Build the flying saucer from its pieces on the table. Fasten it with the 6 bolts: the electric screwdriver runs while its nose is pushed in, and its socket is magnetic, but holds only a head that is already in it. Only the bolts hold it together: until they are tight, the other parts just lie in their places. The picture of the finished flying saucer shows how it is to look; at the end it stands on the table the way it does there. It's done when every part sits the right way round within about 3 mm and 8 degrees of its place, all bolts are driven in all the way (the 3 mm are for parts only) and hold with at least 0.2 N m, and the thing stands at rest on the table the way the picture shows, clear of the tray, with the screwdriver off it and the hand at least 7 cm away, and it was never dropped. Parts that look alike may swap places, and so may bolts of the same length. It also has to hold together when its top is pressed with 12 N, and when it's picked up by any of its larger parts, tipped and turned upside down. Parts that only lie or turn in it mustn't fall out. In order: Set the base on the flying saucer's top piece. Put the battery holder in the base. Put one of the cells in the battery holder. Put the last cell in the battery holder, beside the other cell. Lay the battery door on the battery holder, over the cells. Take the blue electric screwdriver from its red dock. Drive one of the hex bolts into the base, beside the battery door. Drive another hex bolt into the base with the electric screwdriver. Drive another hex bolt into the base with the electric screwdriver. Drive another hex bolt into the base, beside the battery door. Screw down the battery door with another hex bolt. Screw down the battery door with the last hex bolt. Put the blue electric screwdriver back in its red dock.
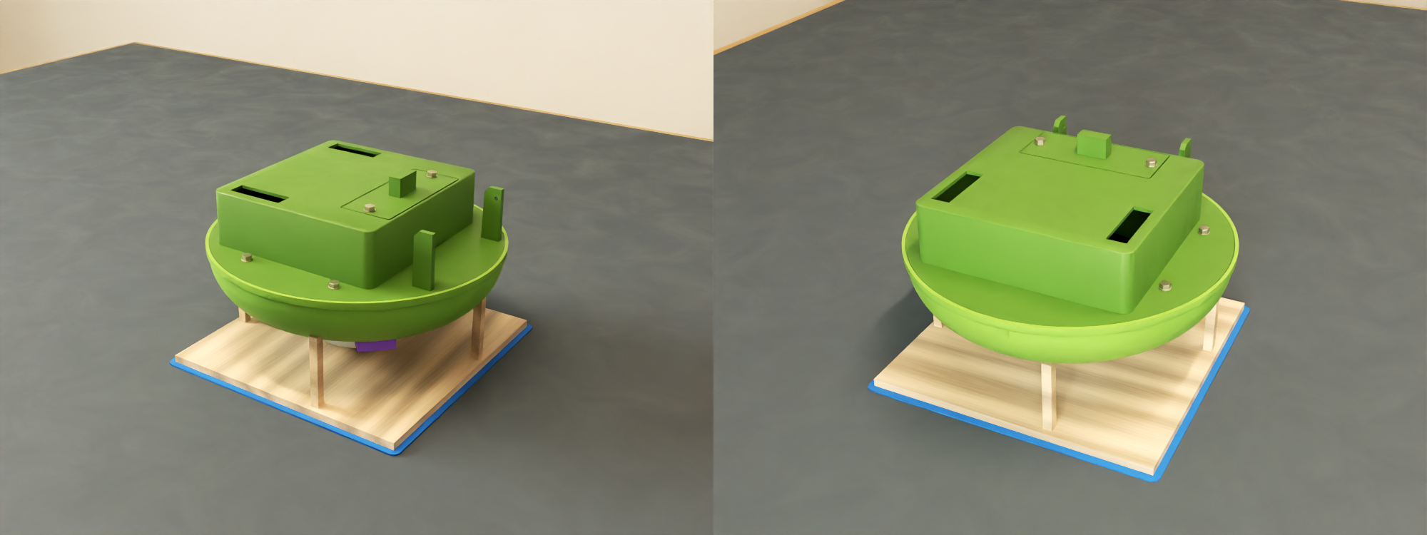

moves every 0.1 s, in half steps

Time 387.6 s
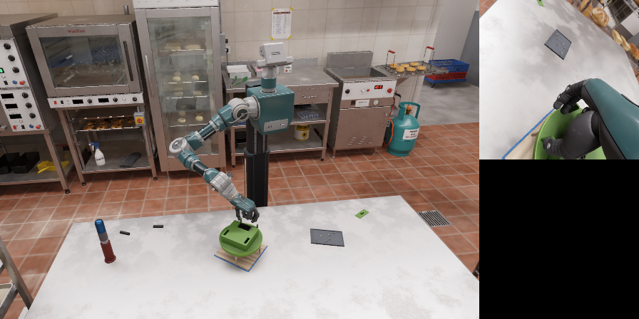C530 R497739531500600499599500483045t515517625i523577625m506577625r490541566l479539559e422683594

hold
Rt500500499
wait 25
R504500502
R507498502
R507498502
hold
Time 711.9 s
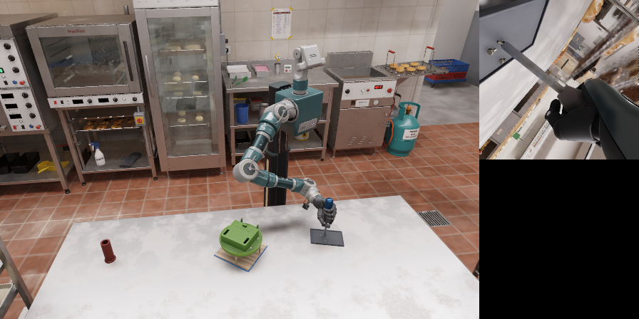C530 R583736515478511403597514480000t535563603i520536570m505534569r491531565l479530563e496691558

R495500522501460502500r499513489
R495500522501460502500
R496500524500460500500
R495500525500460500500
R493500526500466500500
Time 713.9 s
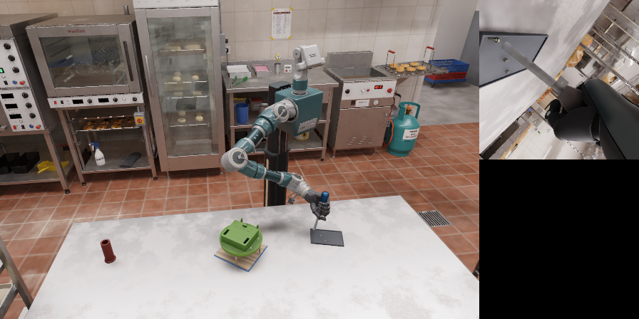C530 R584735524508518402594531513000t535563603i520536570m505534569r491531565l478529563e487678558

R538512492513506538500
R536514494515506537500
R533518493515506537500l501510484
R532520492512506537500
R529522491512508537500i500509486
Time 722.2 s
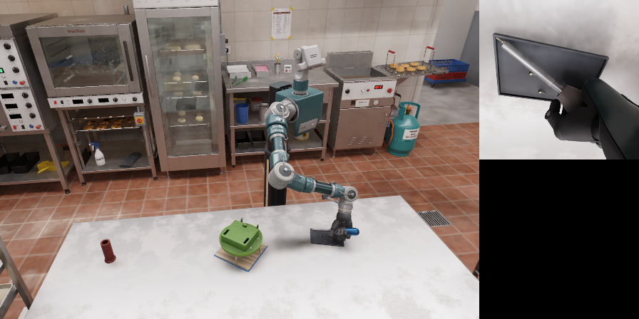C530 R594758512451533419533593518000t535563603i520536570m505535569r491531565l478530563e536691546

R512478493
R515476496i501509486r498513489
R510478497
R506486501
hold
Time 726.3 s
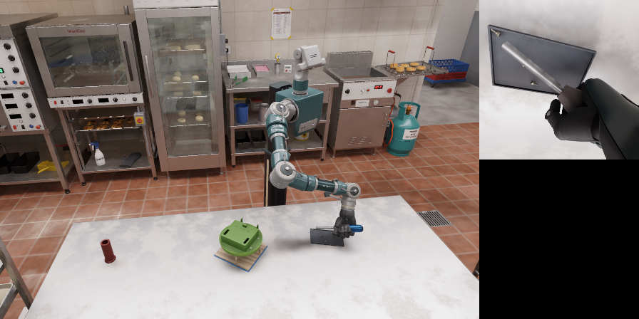C530 R598754512455533417533593519000t535563603i520536569m505534569r491531565l479530563e538690545

R523510531500484500500
R517514527502486499500
R508510516502492499500r499513489
R504502507
hold
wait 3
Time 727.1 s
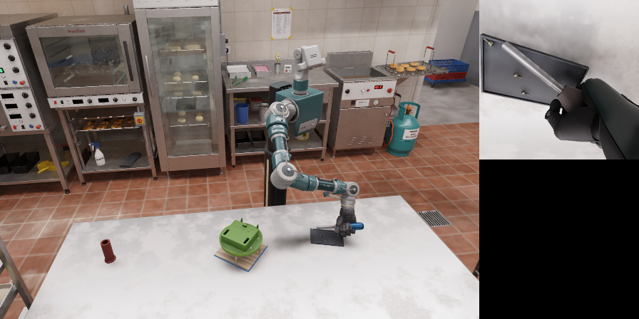C530 R602756516462533414531593521000t535563603i520536569m505534569r491531565l478529563e539691546

hold
hold
Rr498513489
hold
hold
hold
hold
Rl500509484
hold
hold
hold
hold
hold
hold
hold
Rr498513490
hold
hold
hold
hold
Rr499513489
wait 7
R500498503501498502500
R496500501501494502500
R493504498502492499500
R492508499502494499500l500510485
R496508501502496499500
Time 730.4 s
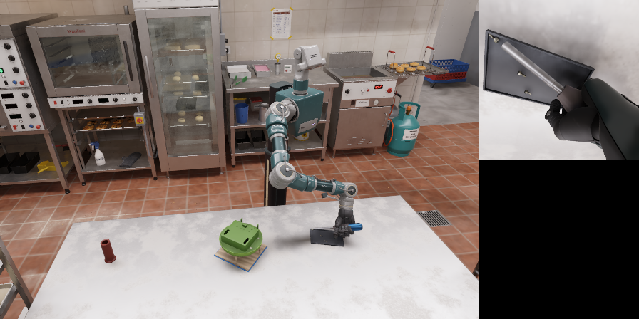C530 R601757516465533412530593523000t535563603i520536569m505534569r491531565l478529563e537691546

R495508504
R495508507500498500500
R494504508
R492502506m500512491
R489504506
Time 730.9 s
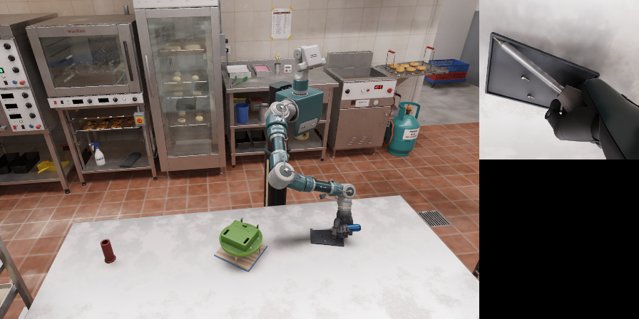C530 R599759516466533412528593524000t535563603i520536569m505534569r491531565l478530563e536692546

R491504508
R491504508
R491504508
R488504505497506497500
R487502500497510497500
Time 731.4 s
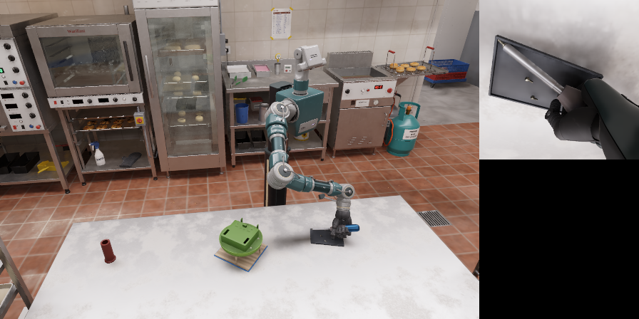C530 R598760516465533412529593524000t535563603i520536569m506535569r491531565l478530563e535692546

R486502499497512497500i502509486
R486504499497512497500m500512490r498513489
R484504500497512497500l500509484
R484504500497512497500
R486504499497512497500
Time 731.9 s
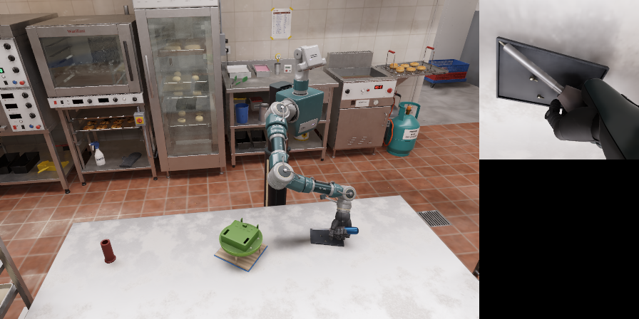C530 R595760514456533417531593521000t535563603i520536569m506534569r491531565l478530563e535692547

R487504500497510497500
R490504503
R492502506496502498500i501510486
hold
hold
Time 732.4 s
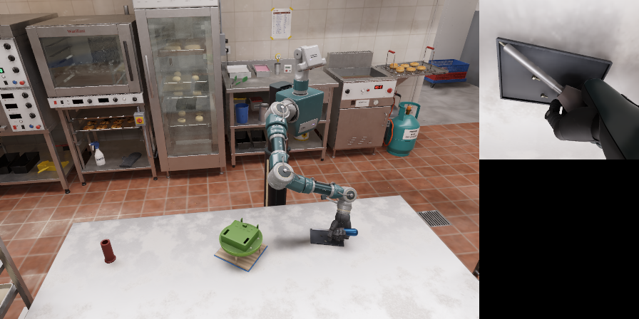C530 R593760513451533419532593519000t535563603i520536569m506534569r491531565l478530563e535692547

Rl501510484
hold
R500498503
R504494499m499512490
R509490498e507492496
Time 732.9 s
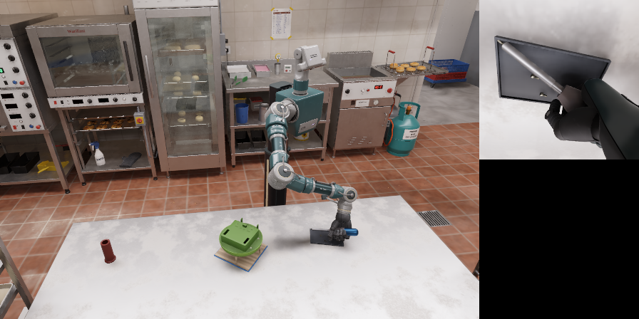C530 R593759513451533419532593519000t535563603i520536570m506534569r491531565l479530563e536692547

R510488497
R512482495
R512480495i500509486
R512476495
R510476497
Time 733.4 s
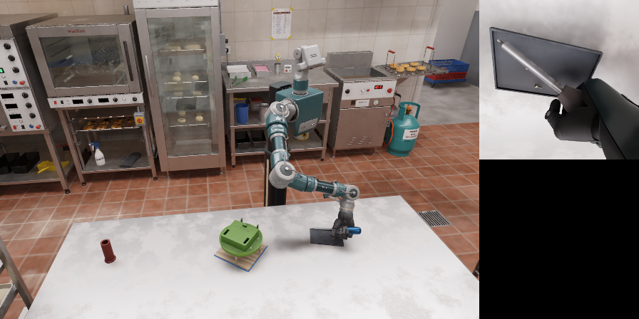C530 R596756511452532419533593518000t535563603i520536570m505534569r491531565l479530563e538690546

R506484498l500509484
R503492500
hold
hold
hold
Rr499513489
Rm500512490
hold
hold
hold
hold
hold
hold
hold
hold
Ri501509486
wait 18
Rr498513490
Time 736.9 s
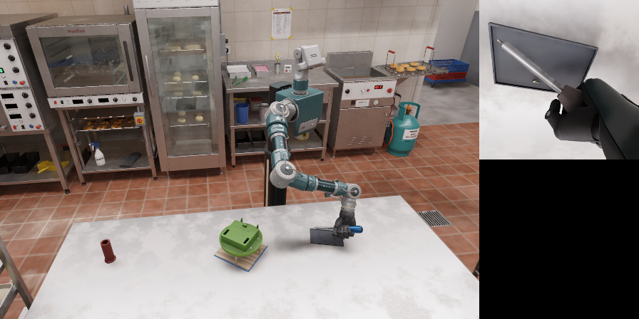C530 R597754511452532419533593518000t535563603i520536570m506534569r491531565l478530563e538689545

R497490503
R484468503495506497500
R469442500489510493500
R453420497485514491500l500509483
R442412493482518491500r498513489
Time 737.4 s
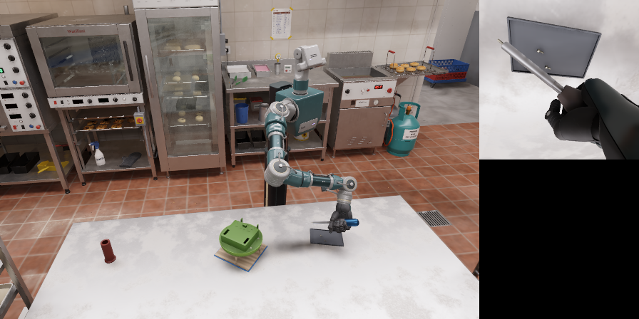C530 R589741510447528420538592507000t535563603i520536570m506534569r491531565l478529563e531686544

R432416494480520491500
R422424494477522491500
R415430498477522491500
R411436499477522491500
R406444500478522489500e422462512
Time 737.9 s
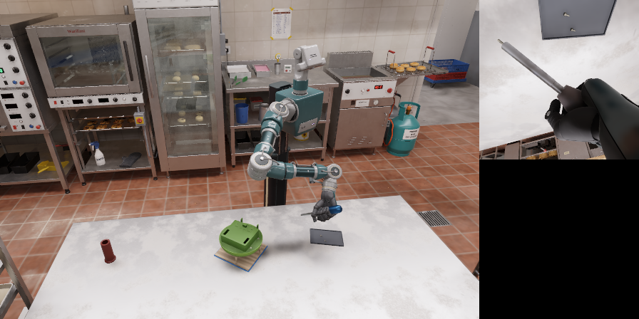C530 R567723509435518426545587481000t535563603i520536569m506534569r491531565l478529563e513677544

R402450501478522489500r499513489
R399454503478522492500
R399458506478522492500
R399462506477522491500l500510484
R399462506477522488500
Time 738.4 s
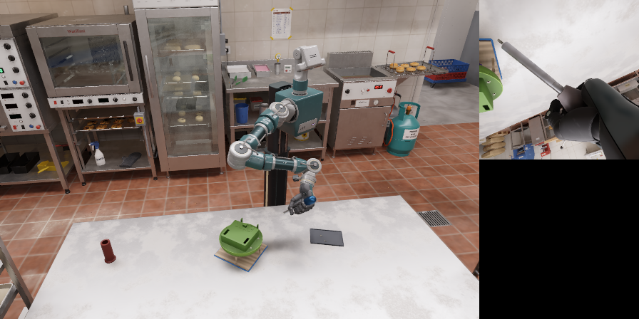C530 R543712509424510436546578458000t535563603i520536569m506534569r491531565l478529563e491668551

R397466510478522489500
R395468511477522491500
R396472513477522491500
R396474513475522489500
R396476516475522489500i500509485l501510484
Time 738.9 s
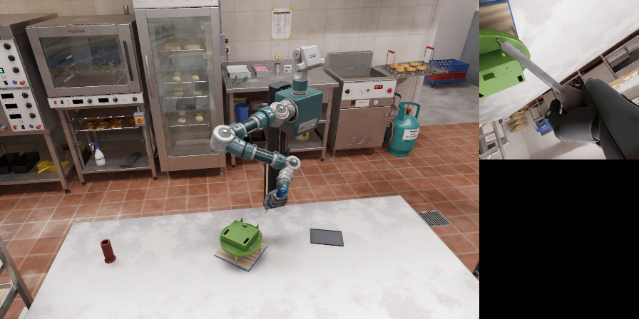C530 R512704512412506452541560432000t535563603i520536569m506534569r491531565l478529563e473655565

R395480517475522489500
R396484518475524489500r498513490
R394488520474524488500
R395492524474524488500m499512491
R398496527474526488500e475460552
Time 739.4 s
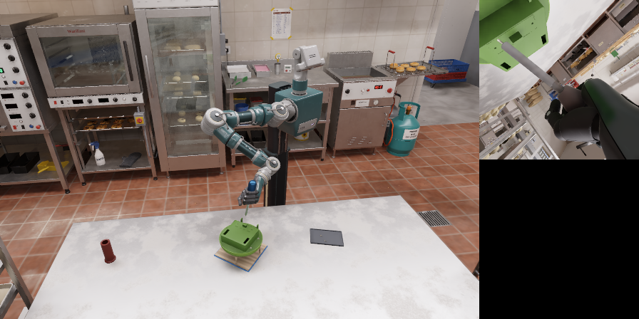C530 R484702517405506470530539413000t535563603i520536569m505534569r491531565l479530563e464640579

R408500530473526486500
R420506529473524486500
R435518531475524489500
R450530528480520491500l500510485
R474544516488512495500
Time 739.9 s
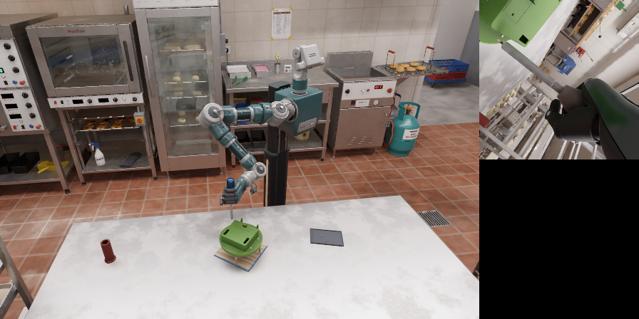C530 R466707525401511488514516402000t535563603i520536569m505535569r491531565l479530563e461636585

R495548507
R504540502m500512490
R503526503r499513489
hold
R500500503500500497500
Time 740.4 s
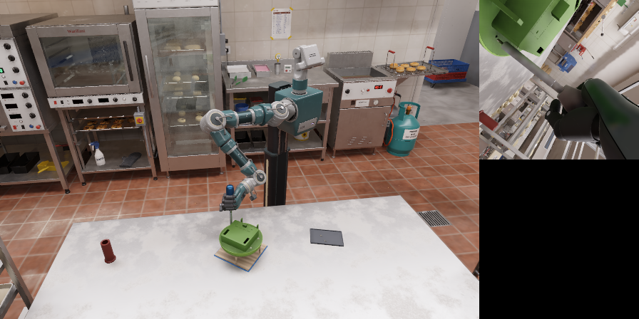C530 R466715525401511489513516402000t535563603i520536569m505535569r491531565l479530563e463641580

R501498502
hold
hold
hold
Ri501509486
Rl499509484
hold
hold
hold
hold
Rl501510485
Rr498513489l500510485
Rl501510484
Rl500510484
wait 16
Rr499513489
hold
hold
hold
hold
hold
hold
hold
hold
R501498502499500498500
R501500502
hold
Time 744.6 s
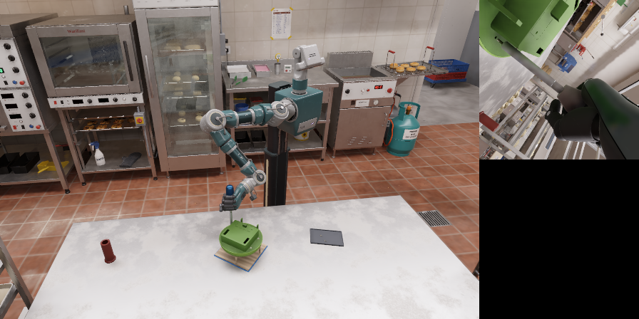C530 R465715525401511489513515402000t535563603i520536569m505534569r491531565l479530563e463641580

R501500502r498513489
R501500502
hold
R503500503
R503500503
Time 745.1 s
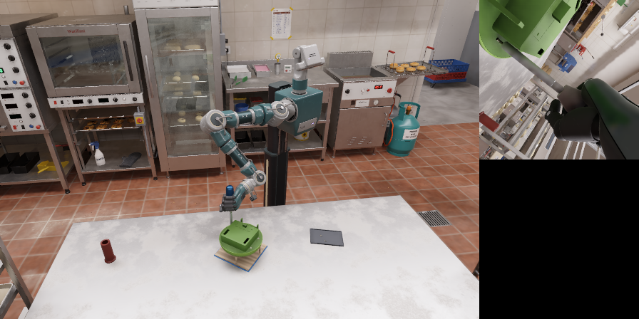C530 R466715525401511489513515402000t535563603i520536569m505534569r491531565l479530563e463641579

R503502503l500509485
hold
R501500502
hold
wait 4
R500500503
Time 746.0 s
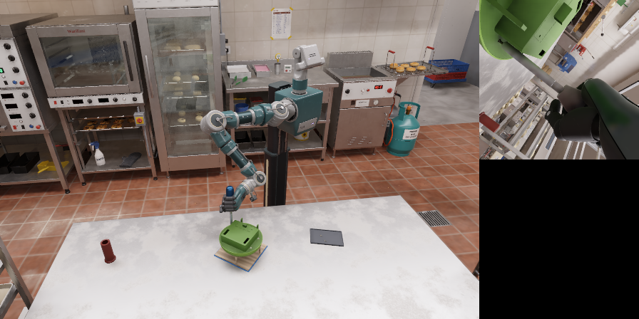C530 R466716525401511489513515402000t535563603i520536569m505534569r491531565l478530563e464641579

hold
hold
hold
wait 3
R501502502
R501506502
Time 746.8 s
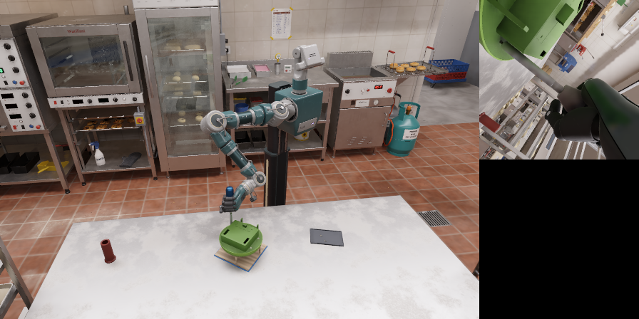C530 R465717525401511489513515402000t535563603i520536569m505534569r491531565l478530563e464642579

R501506502
R501508502
Ri500509485
hold
R501504502
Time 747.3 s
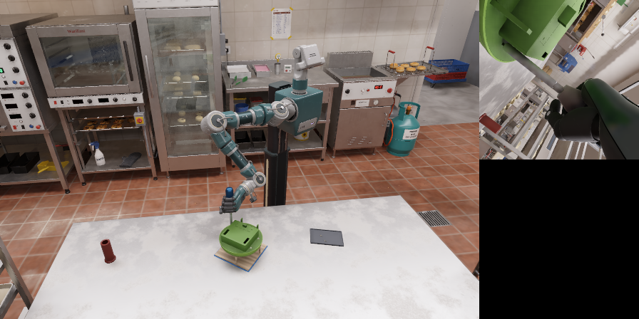C530 R465718525401512489513515402000t535563603i520536569m505534569r491531565l478530563e464642578

hold
hold
R503506503
hold
R501504502
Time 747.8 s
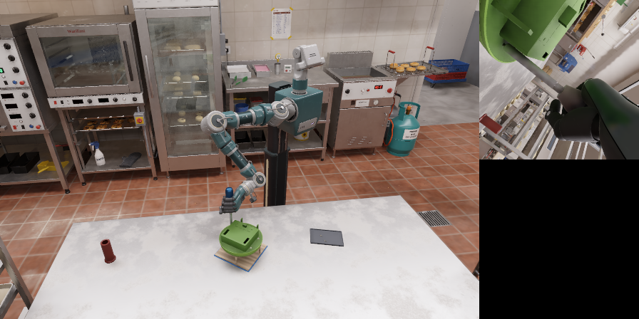C530 R465718525401513489513515402000t535563603i519536569m505534569r491531565l478530563e464642578

R501504502
hold
R501506502r499513490
hold
Ri501509486
